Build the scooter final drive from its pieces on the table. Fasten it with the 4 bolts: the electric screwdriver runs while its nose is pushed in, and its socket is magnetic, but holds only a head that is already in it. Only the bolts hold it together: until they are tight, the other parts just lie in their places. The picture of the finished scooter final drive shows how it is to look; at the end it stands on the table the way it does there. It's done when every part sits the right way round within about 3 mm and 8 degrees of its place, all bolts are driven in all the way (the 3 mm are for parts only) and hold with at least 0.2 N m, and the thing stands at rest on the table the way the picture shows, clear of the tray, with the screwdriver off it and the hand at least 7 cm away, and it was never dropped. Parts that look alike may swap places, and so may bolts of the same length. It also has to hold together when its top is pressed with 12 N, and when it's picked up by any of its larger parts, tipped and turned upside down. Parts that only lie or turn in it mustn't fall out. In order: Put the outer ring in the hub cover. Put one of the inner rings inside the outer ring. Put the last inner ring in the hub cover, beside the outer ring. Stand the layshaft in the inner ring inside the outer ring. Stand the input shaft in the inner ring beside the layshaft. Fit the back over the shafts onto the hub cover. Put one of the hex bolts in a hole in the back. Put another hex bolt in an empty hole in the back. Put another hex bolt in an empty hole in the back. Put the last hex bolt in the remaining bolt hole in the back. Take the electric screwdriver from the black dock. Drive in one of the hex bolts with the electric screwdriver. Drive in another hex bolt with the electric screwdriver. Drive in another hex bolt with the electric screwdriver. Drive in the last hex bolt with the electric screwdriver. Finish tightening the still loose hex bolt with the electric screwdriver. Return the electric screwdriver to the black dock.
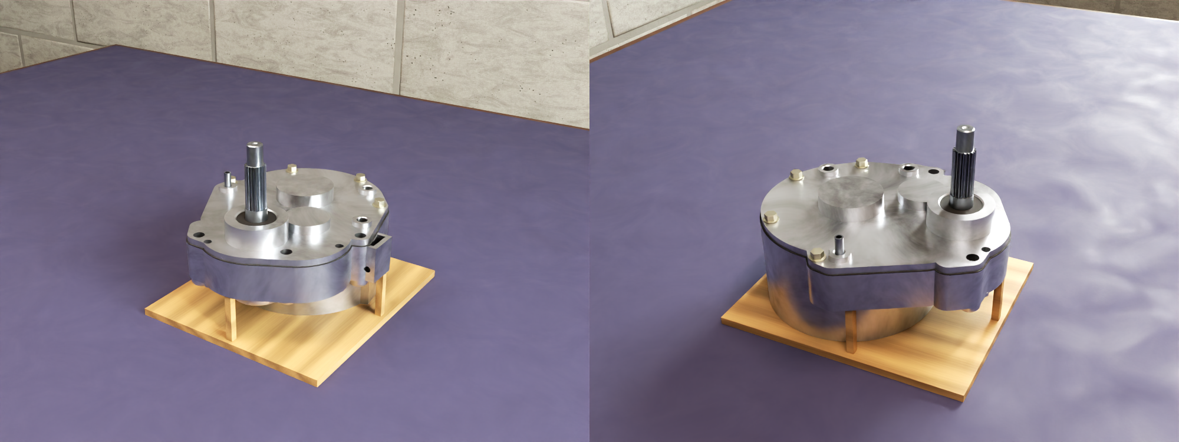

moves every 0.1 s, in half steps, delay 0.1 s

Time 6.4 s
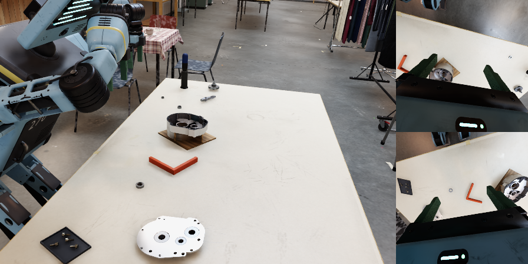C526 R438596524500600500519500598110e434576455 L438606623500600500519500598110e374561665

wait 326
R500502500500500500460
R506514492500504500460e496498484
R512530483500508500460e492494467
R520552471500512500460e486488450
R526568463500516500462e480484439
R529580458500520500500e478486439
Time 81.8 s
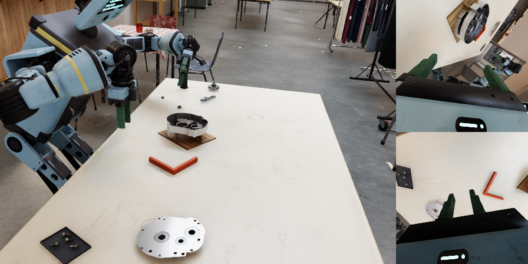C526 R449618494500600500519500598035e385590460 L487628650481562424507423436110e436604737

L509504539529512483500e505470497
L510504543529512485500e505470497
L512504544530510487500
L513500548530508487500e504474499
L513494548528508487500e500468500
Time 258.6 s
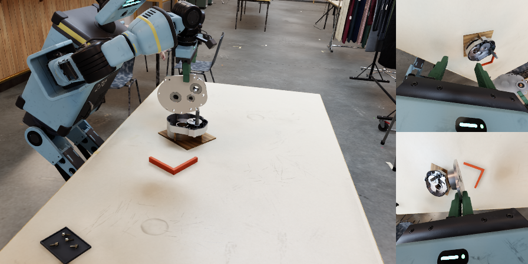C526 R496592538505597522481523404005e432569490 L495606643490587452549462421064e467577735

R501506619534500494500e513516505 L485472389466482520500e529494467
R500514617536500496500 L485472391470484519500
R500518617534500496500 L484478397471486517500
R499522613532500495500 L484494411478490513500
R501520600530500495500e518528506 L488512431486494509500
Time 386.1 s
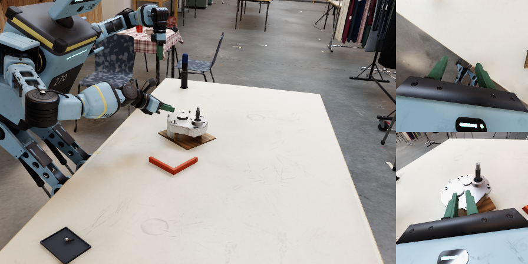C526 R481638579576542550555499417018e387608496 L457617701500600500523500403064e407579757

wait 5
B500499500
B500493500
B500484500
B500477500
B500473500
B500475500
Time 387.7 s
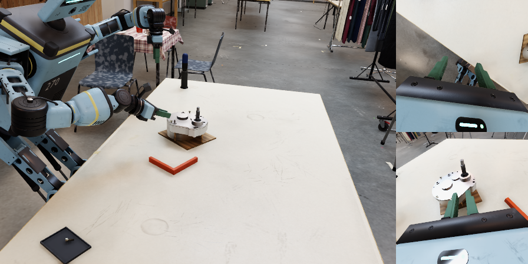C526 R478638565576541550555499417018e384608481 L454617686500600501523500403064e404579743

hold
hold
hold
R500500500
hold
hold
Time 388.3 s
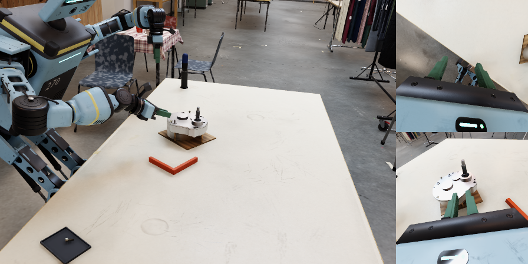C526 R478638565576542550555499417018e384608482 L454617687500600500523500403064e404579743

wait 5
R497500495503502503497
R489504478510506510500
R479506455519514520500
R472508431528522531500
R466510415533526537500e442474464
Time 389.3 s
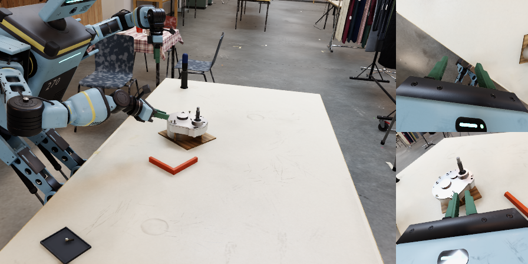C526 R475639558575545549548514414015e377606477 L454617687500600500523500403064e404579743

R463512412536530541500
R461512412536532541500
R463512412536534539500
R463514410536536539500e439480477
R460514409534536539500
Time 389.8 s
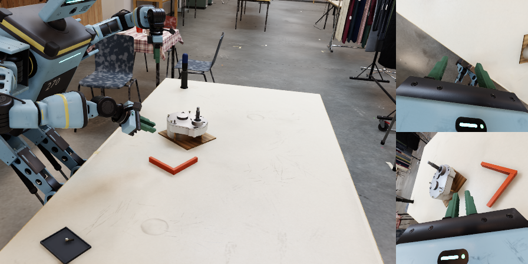C526 R464643531569557544504558418015e360601469 L454617687500600500523500403064e404579743

R460510409534538539500
R461512410533540537500
R461516410531540536500
R460512409531542536500
R462510408530544534500
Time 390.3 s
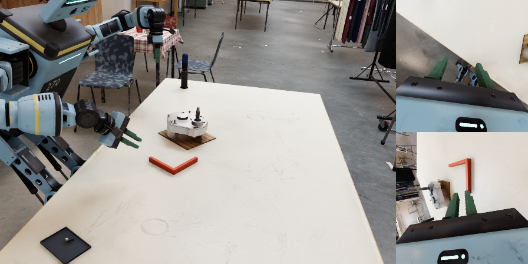C526 R454646509563567539459572444015e345598466 L454617687500600500523500403064e404580743

R462510406528544534500
R462512408528546533500
R461512410526548533500e471486500
R461512410526548533500
R463512410526548531500
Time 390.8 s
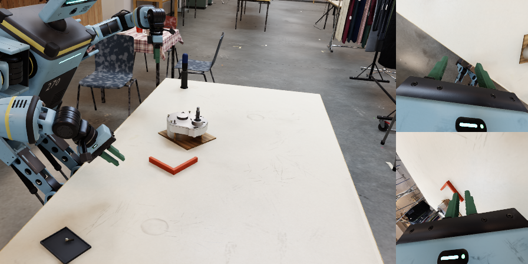C526 R444648484556576532422562490015e336595465 L454617687500600500523500403064e404578743

R462516408523550530500
R464508408523552528500
R462508408523552528500
R460508409521554528500
R460510409518554527500
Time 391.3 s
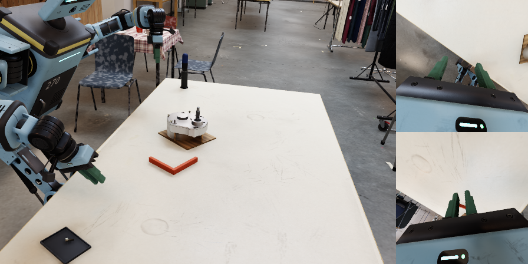C526 R432652456547585524418532547015e333595465 L454617687500600500523500403064e404578743

R460512409518554525500
R461514410518556525500
R463514410516558523500
R466520415513556522500
R478534433512546516500
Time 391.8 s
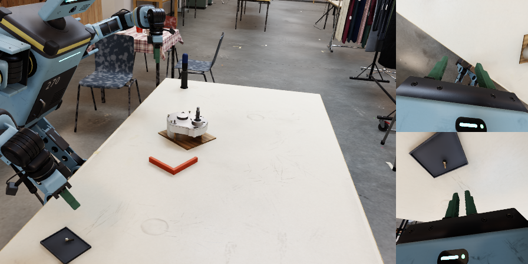C526 R422655432538591516450505587015e337596465 L454617687500600500523500403064e404578743

R493546452507534513500e537508502
R505546476504518507500
R511532493500506502500
R506518499
hold
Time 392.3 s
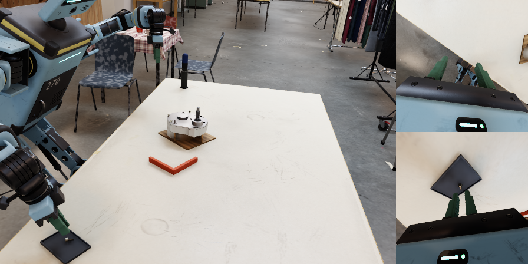C526 R422665425535593514465499594015e345599466 L454617687500600500523500403064e404579743

hold
hold
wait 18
R498504500
R496508499500502500500
R495510497500504500500
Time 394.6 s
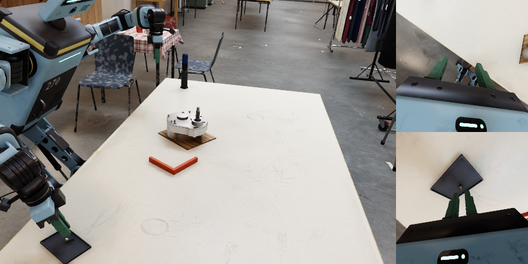C526 R422665425535593514465499594015e344599466 L454617687500600500523500403064e404579743

R495510497
R495510497500504500500
R496510499
R498510500
R502512501
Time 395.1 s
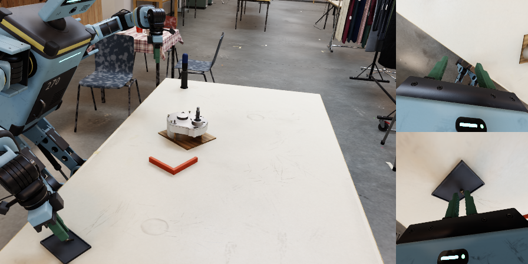C526 R421668425535593513468499595015e344599466 L454617687500600500523500403064e404579743

R506512501
R506510501
R504510501
R504510501
R504508501
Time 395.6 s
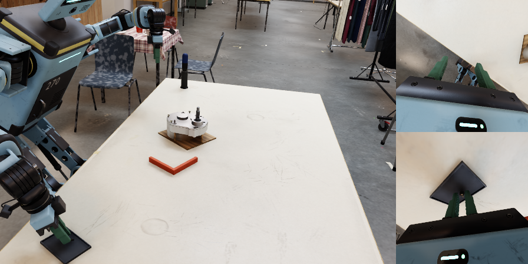C526 R422671425535593513468499595015e346601466 L454617687500600500523500403064e404579743

R502506501
hold
R500500500
hold
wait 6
R500500500500500500485
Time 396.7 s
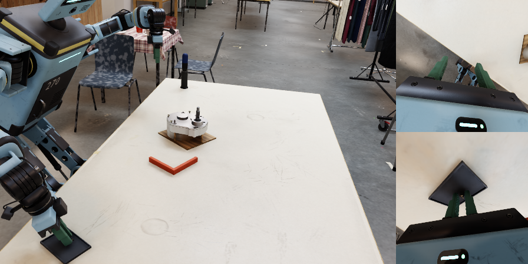C526 R423672425535593513468499595015e346601466 L454617687500600500523500403064e404579743

hold
hold
hold
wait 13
R500488502
R501468504
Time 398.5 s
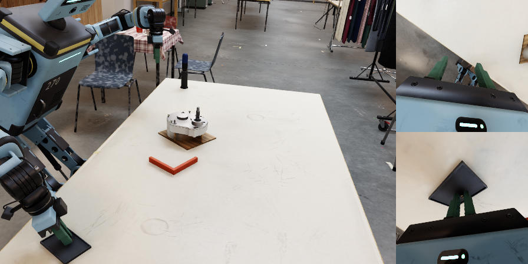C526 R423671425535593513468499595011e346601466 L454617687500600500523500403064e404579743

R504452518497492497500
R513446538494480493500
R523456564492466492500
R530474587489454488500
R535486599486450485500
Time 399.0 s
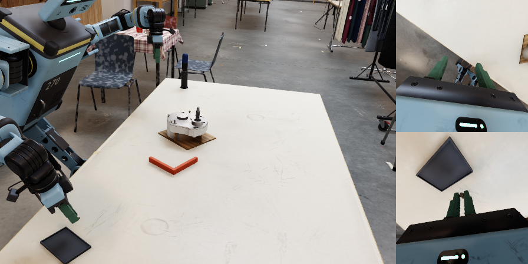C526 R427660439538591515446508584011e339597465 L454617687500600500523500403064e404579743

R536488601486450483500
R536488604484448483500
R537488606483450481500
R537488608483450481500
R536488604483450481500
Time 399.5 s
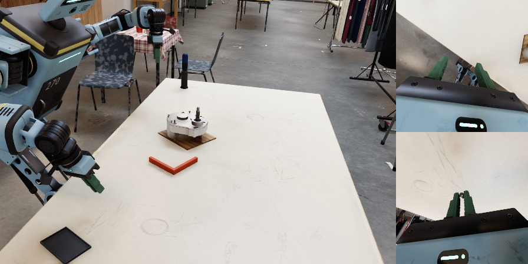C526 R437657467544587521417531547011e337597465 L454617687500600500523500403064e404579743

R536486604483452479500e518496500
R537484606481452480500
R538486604481452478500
R538490602481452478500
R538488602479454478500
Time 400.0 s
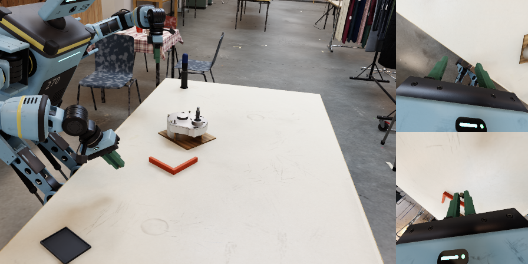C526 R448653499551582528416554495011e345597466 L454617687500600500523500403064e404578743

R536486603478456476500e548502505
R536484601478456476500
R535480599476456477500
R536478601476456475500
R536482603476456475500
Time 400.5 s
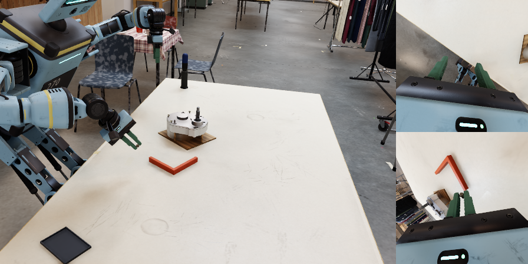C526 R457649524556577532438564454011e359599469 L454617687500600500523500403064e404579743

R536484604476456475500e569500523
R536486604475458473500
R538486602475460471500
R537484600475460473500
R537482600473462471500e574496545
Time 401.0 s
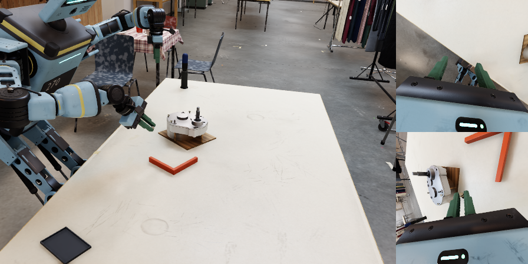C526 R468644555561570538484558420011e379600477 L454617687500600500523500403064e404579743

R538484602472462469500
R534486605473462471500e573494557
R534486603473464471500
R534484603470464470500e566490565
R534488601470464468500
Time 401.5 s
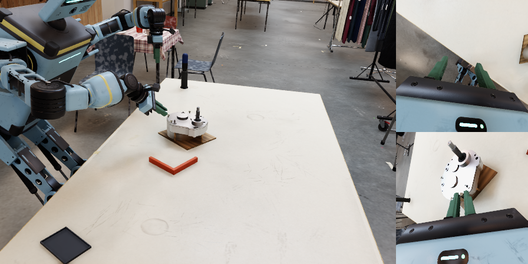C526 R477640580565564542524535410011e399598493 L454617687500600500523500403064e404579743

R534488601470466468500e558486575
R532490601470468468500
R527504588473472471500
R519528565481478480500e529512555
R513540538489488488500
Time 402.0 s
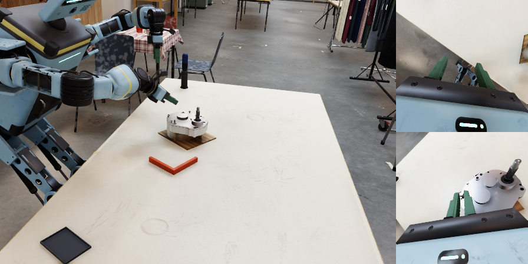C526 R485642606569557546555501417011e412597512 L454617687500600500523500403064e404579743

R506540515497496495500
R500530502500498498500
R500514498
hold
R500500500
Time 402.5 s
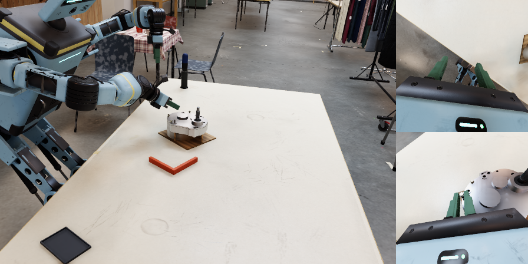C526 R485647607569556546556499417011e412602514 L454617687500600500523500403064e404579743

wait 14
R500502500
R500510500
R500520502
R500518502
R500510500
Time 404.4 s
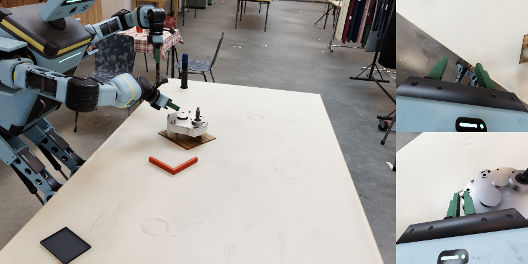C526 R485650607569556546556499417011e412604515 L454617687500600500523500403064e404579743

R500504500
R500504500
hold
hold
hold
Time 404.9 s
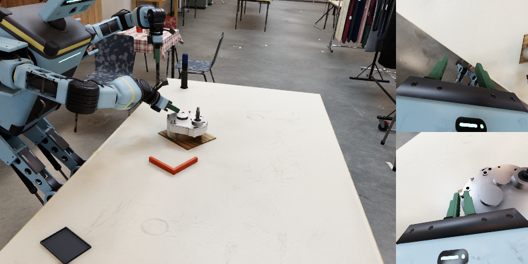C526 R485651607569556546556499417011e412605515 L454617687500600500523500403064e404579743

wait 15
R500502500
R500504500500500500514
R500504500500500500507
hold
hold
hold
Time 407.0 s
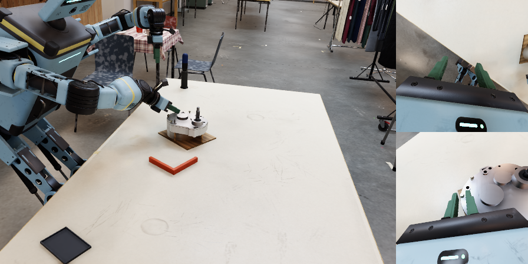C526 R485652607569556546556499417018e412605515 L454617687500600500523500403064e404579743

hold
hold
hold
hold
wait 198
R500494500e502488501 L503500505500498500488
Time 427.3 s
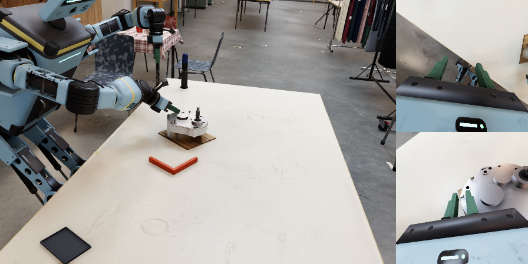C526 R485652607569556546556499417018e412605515 L454617687500600500523500403064e404579743

R500476500 L511496520500492500500
R497456495500502502500 L519494539500482500500
R487444478502506508500 L530492561500472500500
R474446459504510518500e485446462 L540490577500466500500
R458460436508516527500 L546488586500462500500
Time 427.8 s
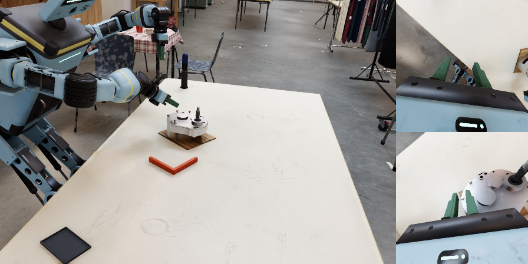C526 R481639601566561544551506414018e411595510 L462615702500600500545500411052e401581744

R448474418512522532500e460458433 L547486590500460500500
R444480408510524537500 L547486590502460500500
R442484407509526537500 L548488592502460500500e505490495
R442484409509528537500 L547488590502460500500
R444484408508530535500e444476443 L547486588502460500500
